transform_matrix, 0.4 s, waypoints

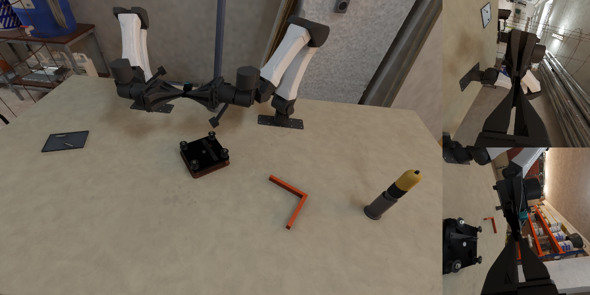R 251 -72 222, 15 99 0, -1 0 100, 8. L 258 -39 222, -15 -99 -1, -1 0 100, 8. Camera 841 160 618, -68 -11 -73, -17 99 1
right matrix: -0.988 -0.012 0.153 0.251 0.153 0.001 0.988 -0.072 -0.012 1.000 0.001 0.222; gripper: 0.008
left matrix: 0.988 -0.009 -0.152 0.258 -0.152 -0.004 -0.988 -0.039 0.008 1.000 -0.006 0.222; gripper: 0.008

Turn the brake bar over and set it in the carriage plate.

right matrix: -0.988 -0.016 0.153 0.251 0.153 -0.001 0.988 -0.072 -0.015 1.000 0.003 0.223; gripper: 0.028
left matrix: 0.989 -0.010 -0.149 0.259 -0.149 -0.004 -0.989 -0.039 0.009 1.000 -0.006 0.222; gripper: 0.000
